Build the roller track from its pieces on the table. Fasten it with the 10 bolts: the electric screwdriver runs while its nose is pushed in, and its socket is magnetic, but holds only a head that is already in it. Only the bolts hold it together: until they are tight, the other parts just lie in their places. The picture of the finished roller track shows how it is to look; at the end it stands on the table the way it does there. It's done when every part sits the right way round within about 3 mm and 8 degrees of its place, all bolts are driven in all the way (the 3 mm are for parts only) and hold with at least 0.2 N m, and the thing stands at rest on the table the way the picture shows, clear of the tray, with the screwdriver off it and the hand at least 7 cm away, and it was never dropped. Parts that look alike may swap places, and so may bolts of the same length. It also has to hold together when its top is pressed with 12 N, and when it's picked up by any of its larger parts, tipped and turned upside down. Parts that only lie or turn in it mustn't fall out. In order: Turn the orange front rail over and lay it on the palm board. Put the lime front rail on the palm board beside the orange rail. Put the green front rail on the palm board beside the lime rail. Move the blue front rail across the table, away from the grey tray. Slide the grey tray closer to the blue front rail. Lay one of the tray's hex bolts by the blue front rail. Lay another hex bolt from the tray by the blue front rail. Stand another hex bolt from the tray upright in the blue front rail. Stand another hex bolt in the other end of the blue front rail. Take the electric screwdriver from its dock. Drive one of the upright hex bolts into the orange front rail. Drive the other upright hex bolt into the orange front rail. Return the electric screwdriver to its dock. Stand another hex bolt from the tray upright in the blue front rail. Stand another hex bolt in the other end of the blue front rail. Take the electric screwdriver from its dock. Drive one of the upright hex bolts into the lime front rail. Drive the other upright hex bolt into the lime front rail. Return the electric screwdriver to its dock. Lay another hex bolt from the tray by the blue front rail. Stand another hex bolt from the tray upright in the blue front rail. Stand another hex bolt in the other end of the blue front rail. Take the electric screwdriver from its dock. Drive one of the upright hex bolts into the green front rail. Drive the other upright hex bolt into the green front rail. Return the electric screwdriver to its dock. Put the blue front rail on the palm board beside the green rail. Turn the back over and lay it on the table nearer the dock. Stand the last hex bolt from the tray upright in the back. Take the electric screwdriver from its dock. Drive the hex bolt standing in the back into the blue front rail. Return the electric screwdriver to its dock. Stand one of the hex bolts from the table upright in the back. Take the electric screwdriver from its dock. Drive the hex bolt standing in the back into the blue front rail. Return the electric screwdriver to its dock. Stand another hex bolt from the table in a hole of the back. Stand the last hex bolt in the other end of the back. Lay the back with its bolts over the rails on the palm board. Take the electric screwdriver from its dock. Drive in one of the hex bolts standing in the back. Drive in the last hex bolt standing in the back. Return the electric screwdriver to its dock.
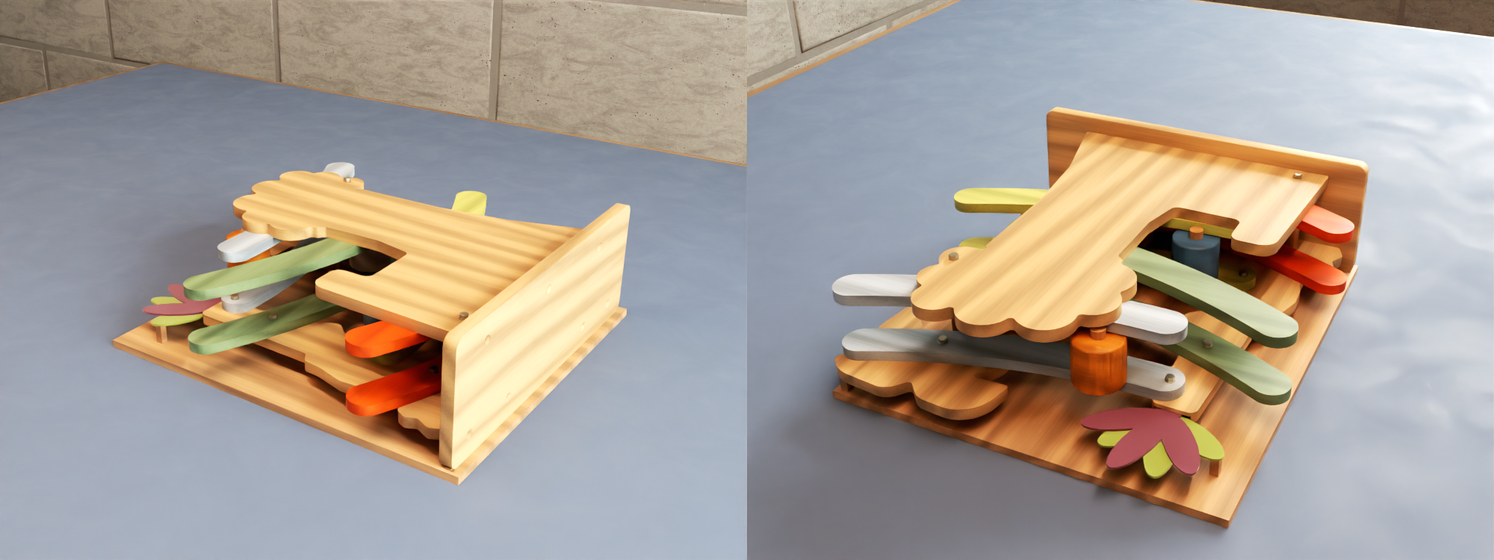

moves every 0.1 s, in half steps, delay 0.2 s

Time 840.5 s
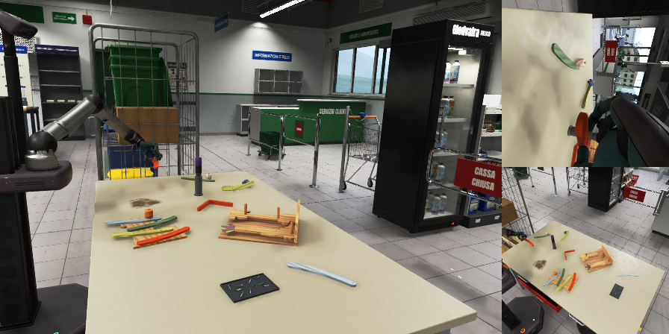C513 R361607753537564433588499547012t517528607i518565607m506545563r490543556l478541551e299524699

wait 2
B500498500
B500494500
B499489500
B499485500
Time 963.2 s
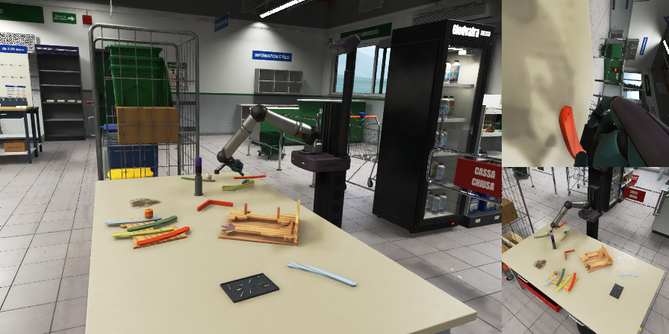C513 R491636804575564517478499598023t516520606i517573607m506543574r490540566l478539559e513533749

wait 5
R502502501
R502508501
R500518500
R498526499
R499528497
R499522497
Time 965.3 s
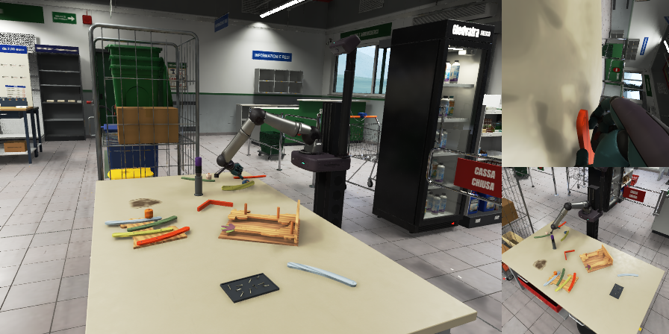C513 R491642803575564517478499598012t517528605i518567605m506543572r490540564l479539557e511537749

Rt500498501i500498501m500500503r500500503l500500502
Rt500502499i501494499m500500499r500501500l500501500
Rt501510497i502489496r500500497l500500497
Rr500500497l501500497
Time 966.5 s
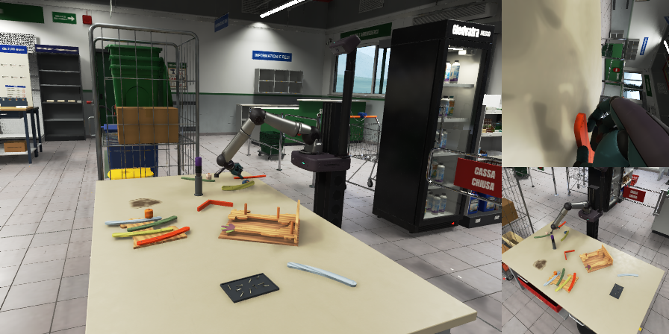C513 R491642803575564518478498598011t517528607i518565608m506543564r490541558l479540552e512537749

R502478501m500501499l500501499
R503474499m500501499r500501499
R503476499
R502482501
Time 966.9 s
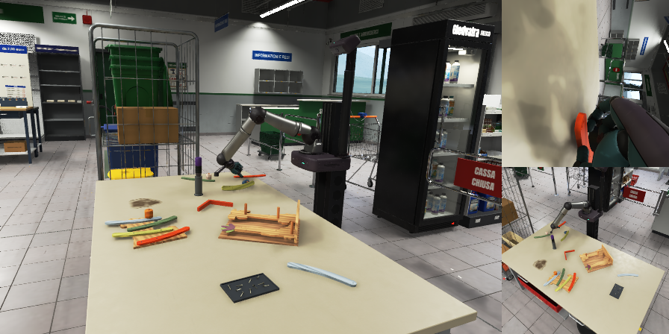C513 R491639804575564517478499598012t517528607i518565608m506545563r490542556l478541551e512535748

R502490501r500501500
hold
R502498501501500498500
hold
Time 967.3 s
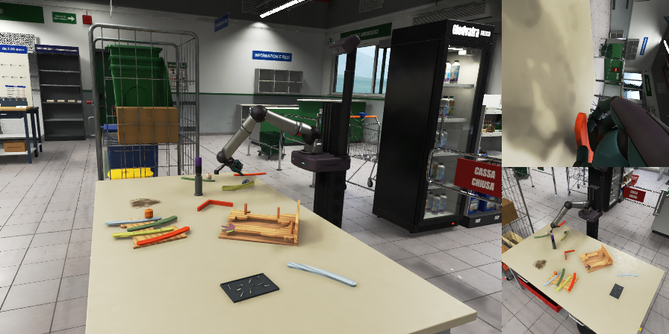C513 R491637804575564517478499598012t517528607i518565608m506545563r490543556l478542551e513533748

Rt501510496
hold
hold
hold
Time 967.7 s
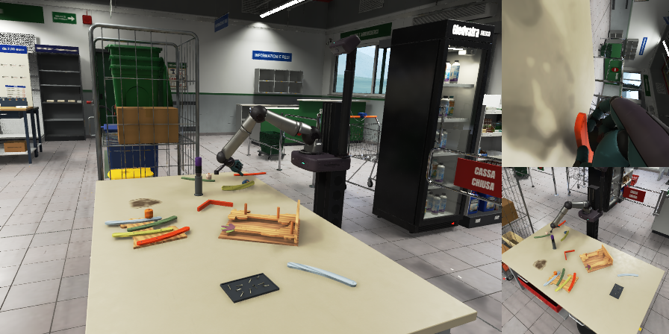C513 R491637804575564518478498598012t517528607i518565608m506545563r490543556l478542551e513534748

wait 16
Ri501488494
hold
R502494501
R502486501
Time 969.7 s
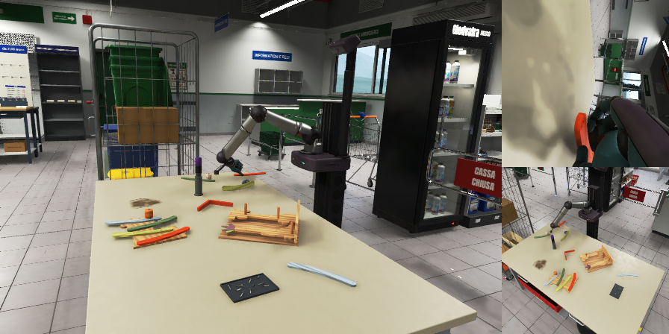C513 R491637804575564518478498598012t517528607i518565608m506545563r490543556l478542551e513534748

R503478502
R504472501
R503474499
hold
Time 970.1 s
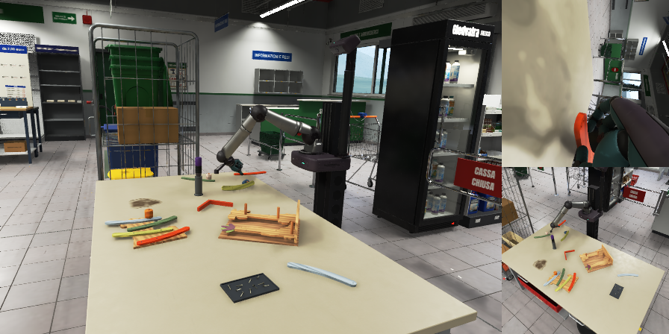C513 R491634804575564518478498598012t518528607i517565608m506545563r490543556l478542551e514531748

R502492501
hold
hold
hold
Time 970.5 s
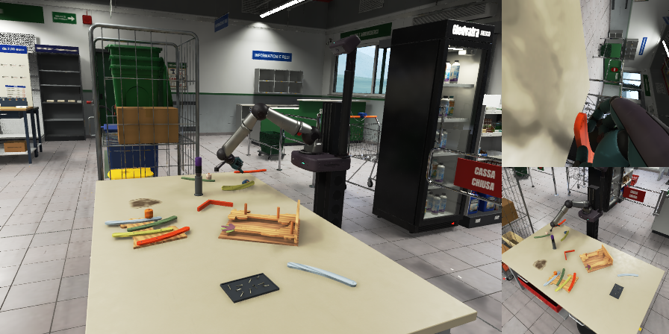C513 R491632804575564518478498598012t518528607i517565608m506545563r490543556l478542551e515530748

hold
B499498500
B497491500
B494481500
B491472500
B488463500
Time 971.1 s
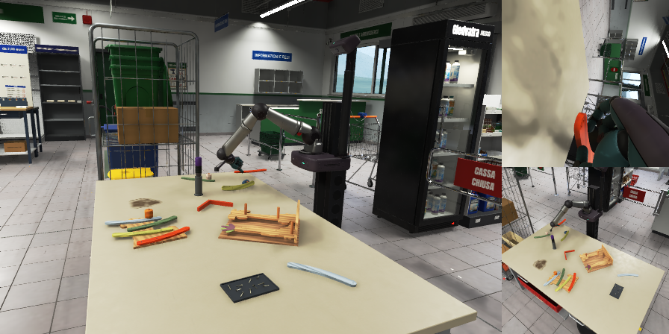C513 R491632806575564518478498598012t518528607i517565608m506545563r490543556l478542551e514530752

B485455501
B483449501
B482443501
B480439500
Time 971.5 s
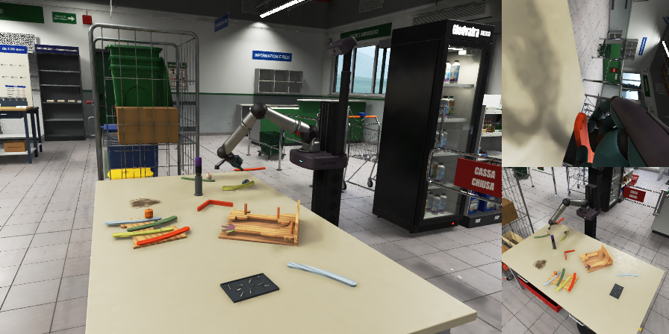C513 R490632823575564518478498598012t518528607i517565608m506545563r490543556l478542551e513530770

B479435500
B478433500
B478432501
B478433501
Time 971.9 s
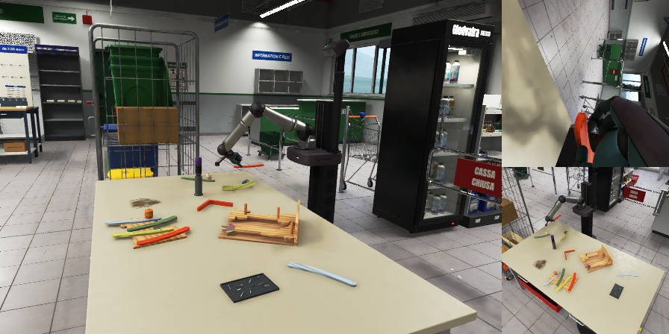C513 R488632850575564518478498598012t518528607i517565608m506545563r490543556l478542551e511530799

B479435501
Rt500510495 B480438501
Ri502488494 B482443500
B483449500
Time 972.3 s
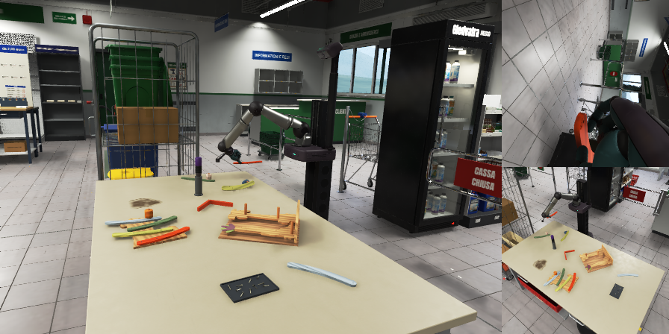C513 R486632880575564518478498598012t518528607i517565608m506545563r490543556l478542551e509530827

B485455500
B488463501
B491472500
B494481500
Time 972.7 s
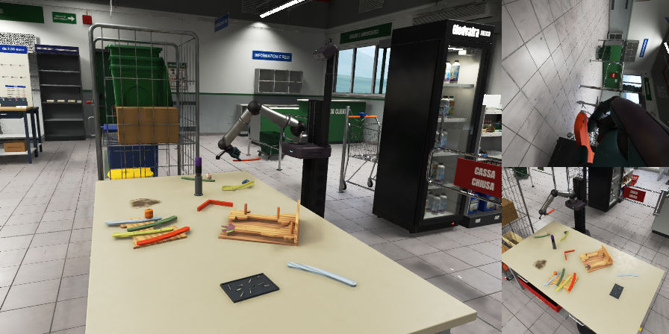C513 R484632902575564518478498598012t518528607i517565608m506545563r490543556l478542551e508530848

B497490500
hold
hold
hold
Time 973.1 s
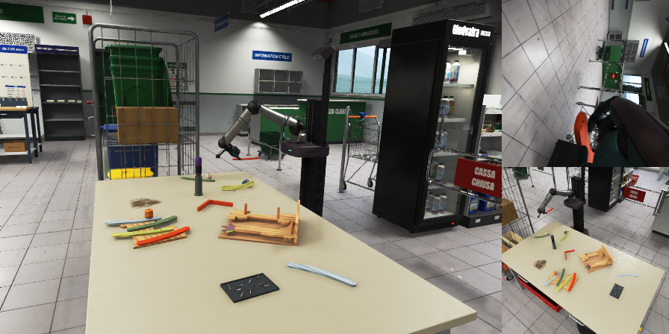C513 R483632909575564518478498597012t518528607i517565608m506545563r490543556l478542551e507530853

hold
hold
hold
hold
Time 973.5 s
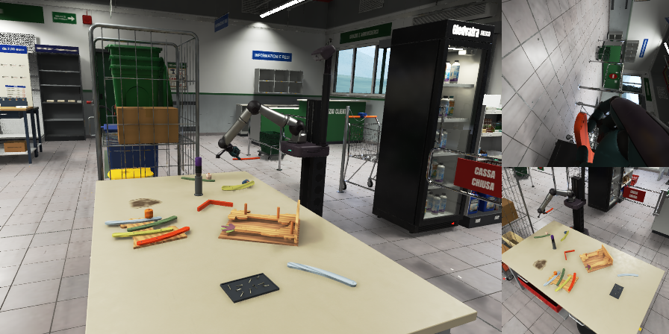C513 R483632909575564518478498597012t518528607i517565608m506545563r490543556l478542551e507530853

hold
Rt499510496
hold
hold
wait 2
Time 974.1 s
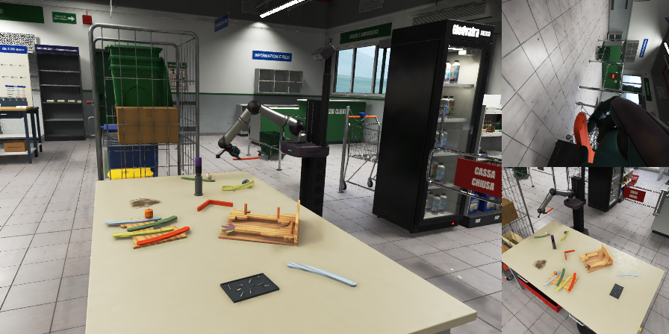C513 R483632909575564518478498597012t517528607i517565608m506545563r490543556l478542551e507530853

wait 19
R503496499501498498500
R502492497502496497500
R504486491503490492500t501510496
R505478484504482486500
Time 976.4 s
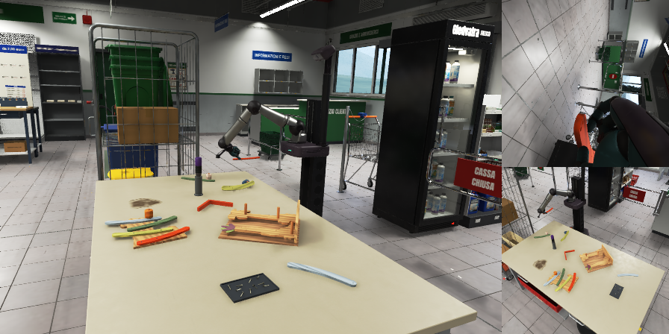C513 R483631909575563519477498597012t516528607i517565608m506545563r490543556l478542551e507530853

R507472476505474482500
R508468467508468477500
R509470458509464475500
R511474450510462473500
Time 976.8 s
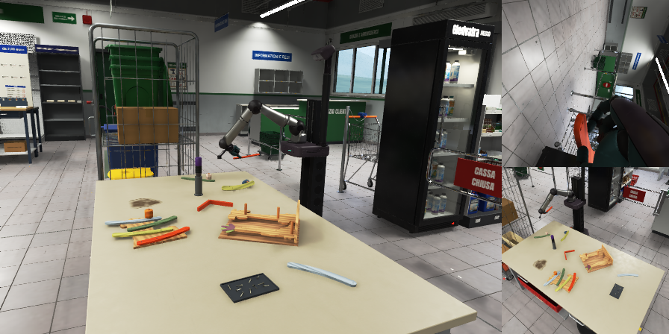C513 R484627905578555531464498593012t517528607i517564608m506545563r490543556l478542551e510528847

R514476447509462472500
R518478447509462472500
R521480447509462472500
R520484444508462474500
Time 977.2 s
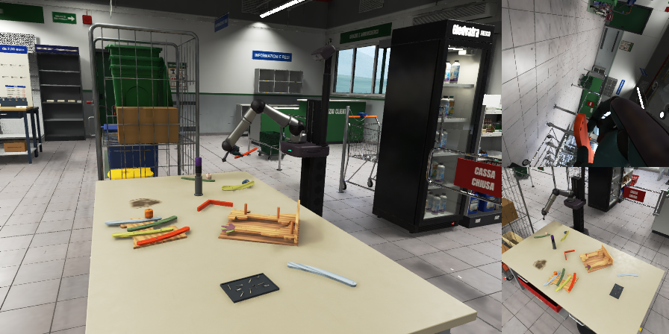C513 R486622897576540551444501583012t517528607i517564608m506545563r490543556l478542551e515527838

R520486444508460474500
R518488443508460474500e534492455
R521490442509462475500
R520492441509462475500
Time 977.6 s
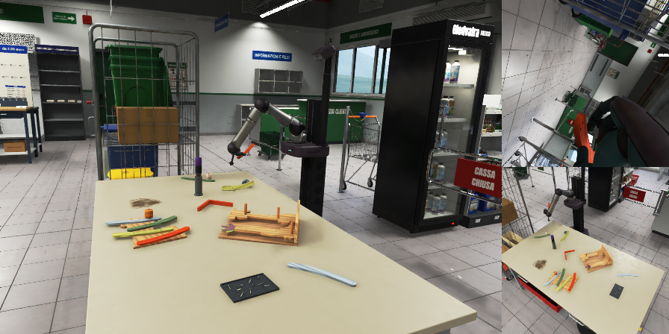C513 R489619888567526570426508567012t517528607i518564608m506545563r490543556l478542551e521525829

R521492439509462475500t500510495
R522490438508460474500
R525490440508460474500
R527494441508460474500
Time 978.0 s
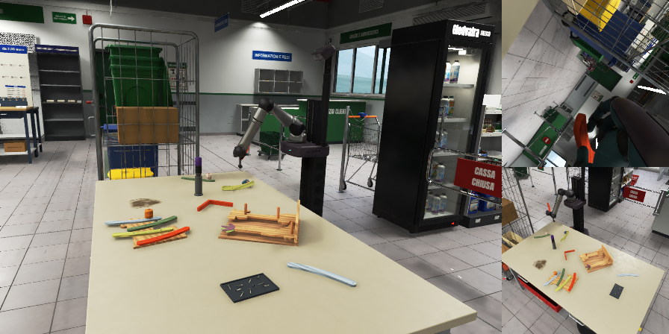C513 R491617879554514583416515552012t517528607i518564608m506545563r490543556l478542551e526524823

R526496443508462474500e539490473
R526498443508462474500
R527496444508462477500
R528496442508460477500
